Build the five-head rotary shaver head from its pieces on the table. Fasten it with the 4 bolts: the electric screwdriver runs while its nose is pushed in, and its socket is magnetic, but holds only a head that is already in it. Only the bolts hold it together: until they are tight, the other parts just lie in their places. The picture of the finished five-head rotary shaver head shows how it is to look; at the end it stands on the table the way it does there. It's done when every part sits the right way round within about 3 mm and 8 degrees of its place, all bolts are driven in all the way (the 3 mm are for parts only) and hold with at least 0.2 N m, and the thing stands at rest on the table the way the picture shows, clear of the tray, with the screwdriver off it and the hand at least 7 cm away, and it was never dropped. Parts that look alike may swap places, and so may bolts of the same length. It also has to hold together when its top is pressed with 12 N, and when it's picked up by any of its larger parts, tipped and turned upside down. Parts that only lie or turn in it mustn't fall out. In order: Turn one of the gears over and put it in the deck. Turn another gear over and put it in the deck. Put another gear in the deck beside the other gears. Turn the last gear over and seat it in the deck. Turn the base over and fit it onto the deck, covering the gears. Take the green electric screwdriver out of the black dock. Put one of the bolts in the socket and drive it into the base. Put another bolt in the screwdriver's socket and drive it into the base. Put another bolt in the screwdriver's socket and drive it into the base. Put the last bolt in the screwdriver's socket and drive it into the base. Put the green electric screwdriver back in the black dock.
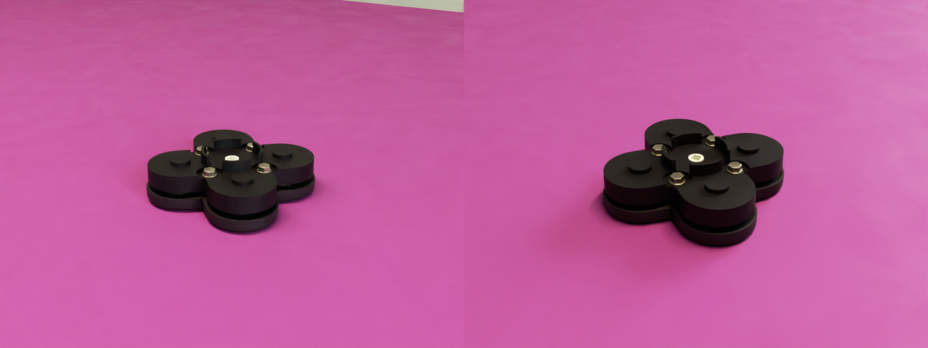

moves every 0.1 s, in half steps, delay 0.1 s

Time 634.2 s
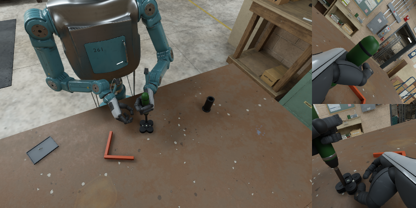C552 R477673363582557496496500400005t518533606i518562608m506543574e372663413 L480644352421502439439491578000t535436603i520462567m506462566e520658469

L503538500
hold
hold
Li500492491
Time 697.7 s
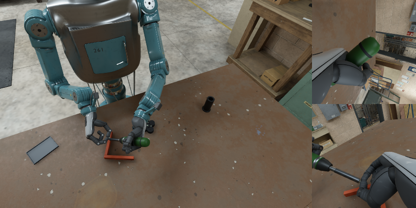C552 R456660327580553470458512410000t517540605i519552608m507544567e373662405 L474629305437458435484425564000t535436602i520462567m505462566e509643423

R503498505487526516500e516496477
R502498503477524516500e510496483
R502500503473522514500e510496486 Li502492492
R502500503472522512500e513498491
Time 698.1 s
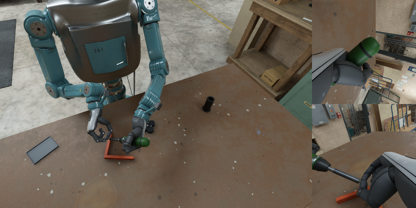C552 R456660327566558452442498418000t517540605i519552608m507544567e377661400 L474629305437458435484424564000t535436602i520462567m505462566e509643423

R502500503472522512500e521500495
R504502502472522512500e523498491
R504502502472522512500e524496486
R503502500472522512500
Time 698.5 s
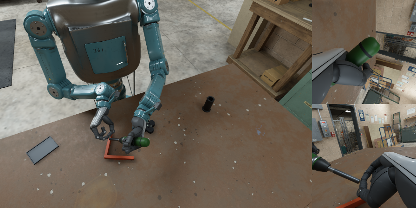C552 R456660327551551431431476431000t517540605i519552608m507544567e380660398 L474629305437458435484424564000t535436602i520462567m506462566e509643423

R503502500473522514500
R504500502473522514500 Li501492492
R504500502472522512500
R504502502472520512500
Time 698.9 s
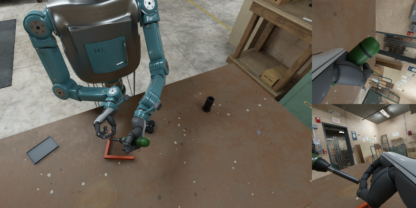C552 R456660327534540415425457450000t517540605i519552608m507544567e387660397 L474629305437458435484425564000t535436602i520462567m506462566e509643423

R504502502476518512500
R503498500487510506500
R502498499496504501500
R500500500
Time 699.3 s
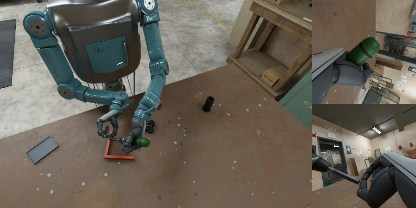C552 R456659327523530407424446464000t517540605i519552608m507544567e394659397 L474629305437458435484424564000t535436602i520462567m506462566e509643423

R498502501500500500500
R497504502
R496504501
hold
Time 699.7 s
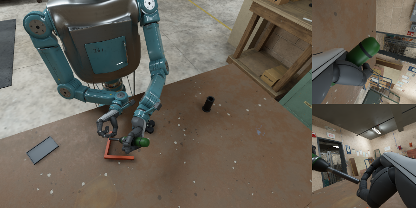C552 R455660327523530407424446464000t517540606i519552608m507544567e394659397 L474629305437458435484424563000t535436602i520462567m506462566e509644423

hold
Ri501497498 L500498500503500500500
Li501492491
hold
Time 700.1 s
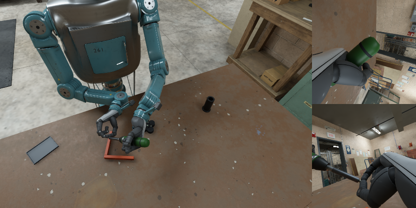C552 R455660327523530407424446464000t517540606i520552608m507544567e393659398 L474629305437458434485424563000t535436602i520462567m506462566e509644423

Rt500503499
hold
Lm500491492
hold
Rt501502499
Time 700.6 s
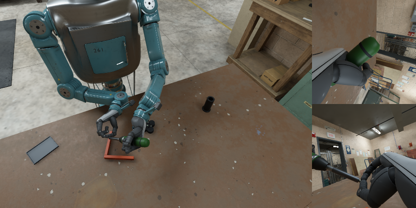C552 R455660327523530407424446464000t517540606i520552608m507544567e393659398 L474629305437458434485424563000t535436602i520462567m505462566e509644423

hold
Li502492491
hold
hold
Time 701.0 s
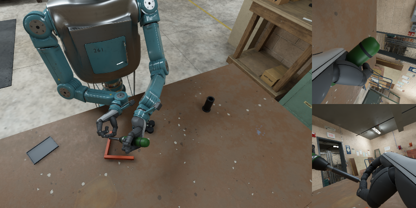C552 R455660327523530407424446464000t517540606i520552608m507544567e393659398 L474629305437458434485424563000t535436602i520462567m505462566e509644423

hold
hold
Ri500497498
hold
Rt500503499
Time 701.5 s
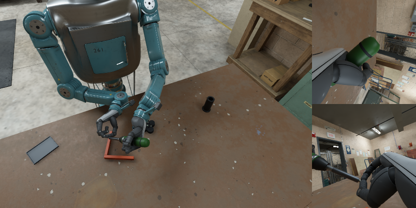C552 R455660327523530407424446464000t518540606i520552608m507544567e393659398 L474629305437458434485424563000t535436602i520462567m505462566e509644423

Rt500504498i500496498
Ri501495497m500500499
Rt501505498m500500498 Li501492491
Ri501494497m500500497
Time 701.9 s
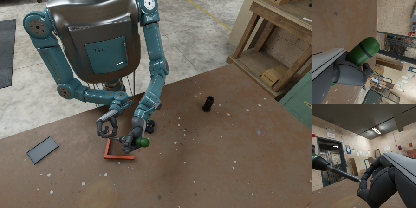C552 R455660327523530407424446464000t517540606i520552608m507544566e393659398 L474629305437458434485424563000t535436602i520462567m505462566e509644423

hold
Rt501505497m500501498
hold
hold
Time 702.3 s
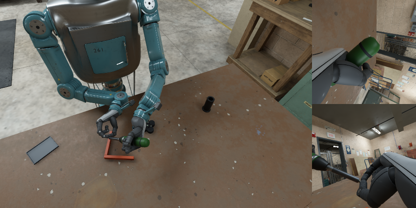C552 R455660327523530407424446464000t517540606i519552608m507545563e393659398 L474629305437458434485424563000t535436602i520462567m505462566e509644423

hold
Lm501491492
hold
hold
hold
hold
hold
hold
hold
hold
hold
hold
hold
hold
Lm500491492
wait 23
Lm500490493
hold
hold
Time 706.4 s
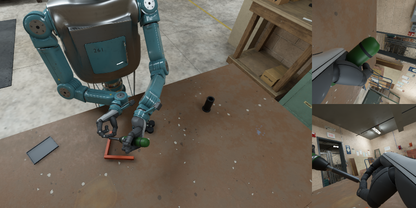C552 R455660327523530407424446464000t517540606i519552608m507545563e393659398 L474629305437458434485424563000t535436602i520462567m505462566e509644423

hold
Lm501491492
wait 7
Rt500505497
Lm500491492
hold
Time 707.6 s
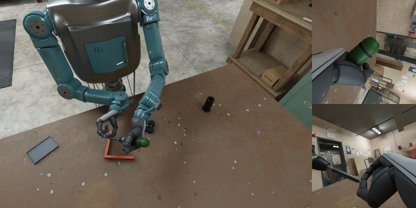C552 R455660327523530407424446464000t517540606i519552608m507545563e393659398 L474629305437458434485424563000t535436602i520462567m506462566e509644423

Rt501505497
hold
hold
hold
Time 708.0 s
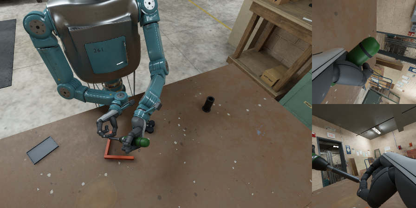C552 R455660327523530407424446464000t517540606i519552608m507545563e393659398 L474629305437458434485424563000t535436602i520462567m505462566e509644423

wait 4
Li502492492
hold
hold
hold
Ri501494496
Li501492491
hold
hold
hold
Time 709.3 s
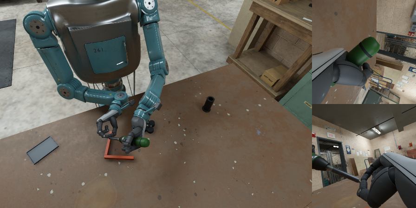C552 R455660327523530407424446464000t517540606i519552608m507545563e393659398 L474629305437458434485424563000t535436602i520462567m505462566e509644423

hold
Lm501491492
hold
hold
hold
hold
Lm500491492
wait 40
R497500502
R493504505
R491508504502496499500
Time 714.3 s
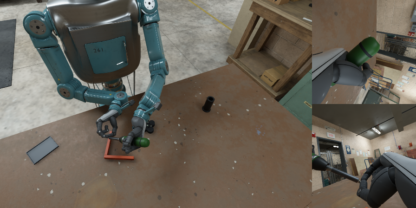C552 R455660327523530407424446464000t517540606i519552608m507545563e393659398 L474629305437458434485424563000t535436602i520462567m505462566e509644423

R493504500509484496500
R494500499516474491500
R496500498519468489500e439500489
R496498498519468489500
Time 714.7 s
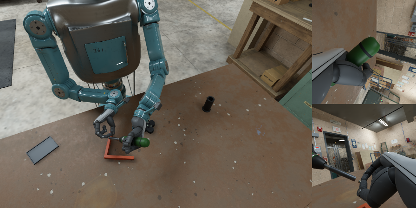C552 R454661328536536414427453450000t517540606i519552608m507545563e386660398 L474629305437458434485424563000t535436602i520462567m505462566e509644423

R496498498519468489500
R496500498519468489500
R498500497518470490500
R498500497518470490500e443482474
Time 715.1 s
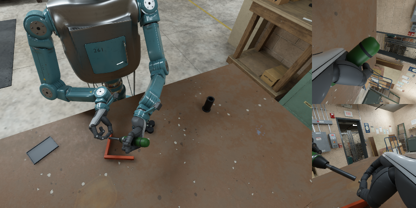C552 R454662328558543431439467428000t517540606i519552608m507545563e373659395 L474629305437458434485424563000t535436602i520462567m505462566e509644423

R496500498519468489500
R495500496519468489500
R498502497520468491500
R498502494519468492500
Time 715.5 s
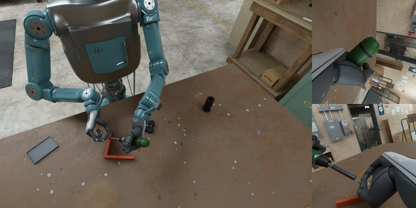C552 R454662328575546453455483412000t517540606i519552608m507545563e361655390 L474629305437458434485424563000t535436602i520462567m505462566e509644423

R498500494518470490500
R497500495516474491500
Rt501503499i501497497m500499501 Li501492490
R500500500503496498500m500499502
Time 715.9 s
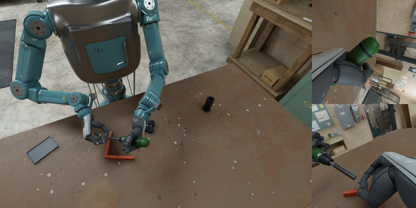C552 R454662328585546474473496404000t517541605i519551608m507545563e351648384 L474629305437458434485424563000t535436602i520462567m505462566e509644423

Rm500499503
Li501492491m500491492
Rm500500502
hold
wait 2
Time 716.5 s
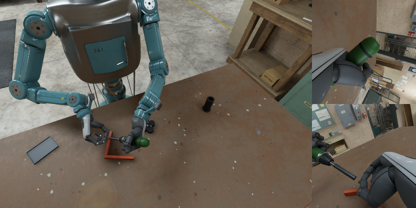C552 R454662328586545475474497404000t517541605i519552608m507544567e350647384 L474629305437458434485424563000t535436602i520462567m505462565e509644423

Li502492491m501491492
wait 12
Li501492492
hold
hold
hold
Lm500491492
hold
hold
hold
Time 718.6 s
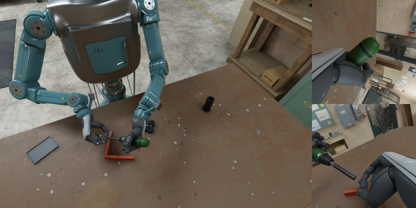C552 R454662328586545475474497404000t517541605i519552608m507544567e350647384 L474629305437458434485424563000t535436602i520462567m505462565e509644423

hold
hold
hold
Lm500490493
hold
hold
hold
hold
Lm501491492
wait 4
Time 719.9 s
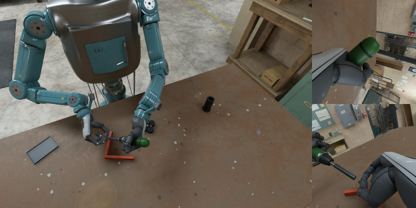C552 R454662328586545475474497404000t517541605i519552608m507544567e350647384 L474629305437458434485424563000t535436602i520462567m506462566e509644423

hold
hold
hold
hold
hold
hold
hold
Li502492491
hold
hold
Li501492491
hold
hold
hold
Lm500491492
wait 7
Lm500491491
hold
hold
hold
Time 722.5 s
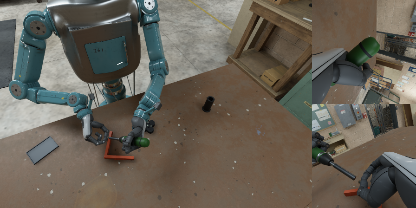C552 R454662328586545475474497404000t517541605i519552608m507544567e350647384 L474629305437458434485424563000t535436602i520462567m505462565e509644423

hold
Lm501491492
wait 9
Lm500490493
hold
hold
Lm500491492
hold
hold
hold
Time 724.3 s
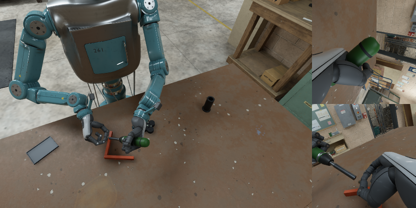C552 R454662328586545475474497404000t517541605i519552608m507544567e350647384 L474629305437458434485424563000t535436602i520462567m505462566e509644423

hold
hold
hold
hold
Lm501491492
hold
hold
hold
hold
hold
hold
hold
hold
hold
hold
hold
hold
hold
hold
Lm500491492
hold
hold
hold
hold
hold
hold
hold
Li502492492
hold
hold
hold
hold
hold
Li501492491
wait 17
R494502502
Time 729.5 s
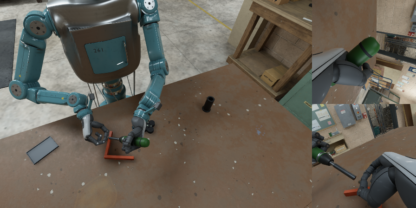C552 R454662328586545475474497404000t517541605i519552608m507544567e350647384 L474629305437458434485424563000t535436602i520462567m505462566e509644423

R482506505e480490502
R466510507501498504500
R447514505501494512500
R432514501501492519500
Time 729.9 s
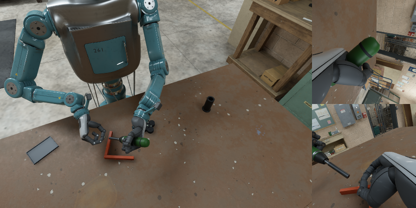C552 R449664329585547476475497403000t517541605i519552608m507544567e346645384 L474629305437458434485424563000t535436602i520462567m505462566e509644423

R418516494503490525500
R408516491504488527500e426410481
R404516492504486529500
R405514493504486529500 Li501492491m501491493
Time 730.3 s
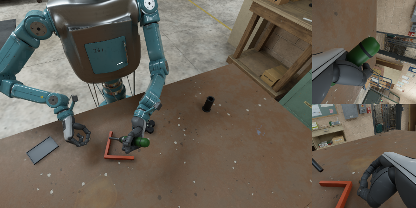C552 R430668328577562484483495402000t517542605i519552608m507544567e331631382 L474629305437458434485424563000t535436602i520462567m505462566e509644423

R405514493504488529500
R405516491504488529500
R407518492504486529500
R408518491504486529500
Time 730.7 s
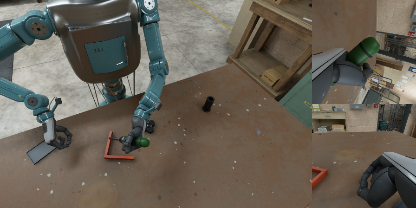C552 R410672327562578492494495400000t517542605i519552608m507544567e320610381 L474629305437458434485424563000t535436602i520462567m506462566e509644423

R409516493504488529500 Lm500491492
R408516491504488529500
R408518491502488530500
R417520490502488528500
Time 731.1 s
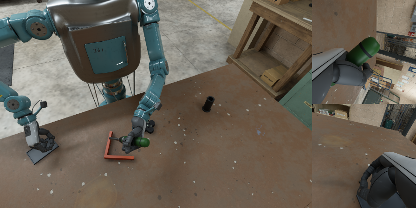C552 R389676326545590499504497400000t517541605i519552608m507544567e316594382 L474629305437458434485424563000t535436602i520462567m505462566e509644423

R434522493503490522500
R456526497502494516500
R479528498
R493526500
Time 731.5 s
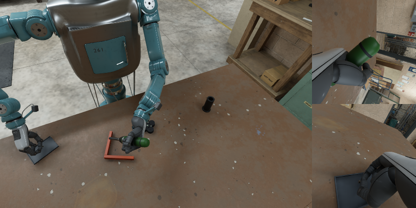C552 R376681325531595503511500401000t517541605i519552608m507544567e316589382 L474629305437458434485424563000t535436602i520462567m505462566e509644423

R498516501
hold
R500504500
R500504500
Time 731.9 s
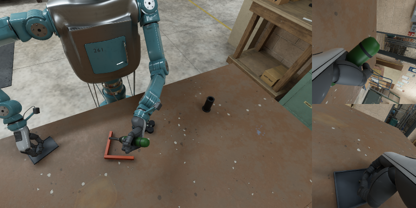C552 R376684325531595503511500401000t517542605i519552608m507544567e316592382 L474629305437458434485424563000t535436602i520462567m505462566e509644423

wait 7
Li502492491
hold
hold
hold
hold
Li501492491
hold
hold
hold
hold
Lm501491491
hold
hold
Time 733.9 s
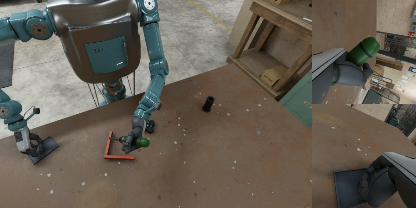C552 R376685325531595503510500401000t517541605i519552608m507544567e316592382 L474629305437458434485424563000t535436602i520462567m506462566e509644423

Lm500491492
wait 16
Lm500490493
hold
hold
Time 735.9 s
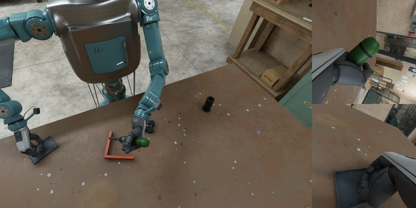C552 R376685325531595503510500401000t517541605i519552608m507544567e316592382 L474629305437458434485424563000t535436602i520462567m505462566e509644423

hold
hold
Lm501491492
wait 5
R501502502t501501500i500497498m500500501 Lm500491492
Rt501498500i500501499m500499503
Rt500495501i499505500m500500502
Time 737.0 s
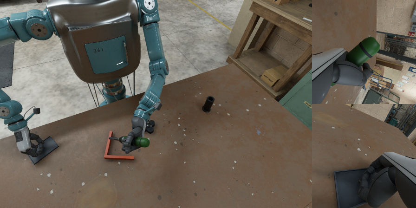C552 R376685325531595503510500401000t517541605i519552608m507544567e316592382 L474629305437458434485424563000t535436602i520462567m506462566e509644423

Rt500494501i499507500m500498504
Rt500495501i499506500m500499504
hold
Ri500501500
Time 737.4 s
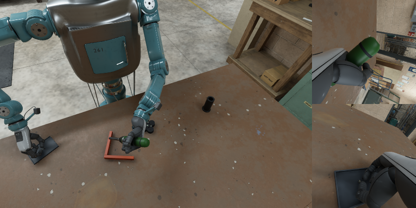C552 R376685325531595503510500401000t517536606i518559608m507542572e316592382 L474629305437458434485424563000t535436602i520462567m505462566e509644423

Rm499501502
R500496500
R500488500
R490480500t500501500i500499500
R472478498t500503499i500497499m500500499
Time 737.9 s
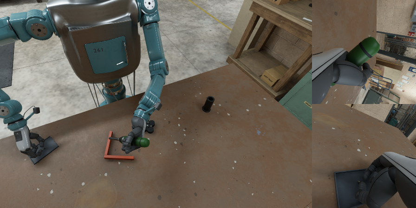C552 R376684325531595503510500401002t517535606i518559608m506543574e316592382 L474629305437458434485424563000t535436602i520462567m505462566e509644423

R467482499t501505498i501495498m500500497
R482490498t501505498i501495498
Rm500500497
Rt499497502i499503502m500500502
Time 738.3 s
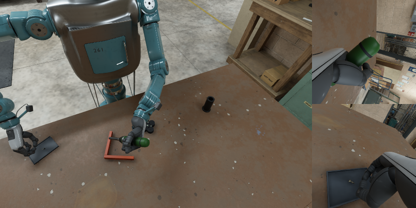C552 R371680324531595503510500401000t518540604i519555606m506543571e315585383 L474629305437458434485424563000t535436602i520462567m505462566e509644423

hold
hold
Rm500501502
hold
Rm500500501
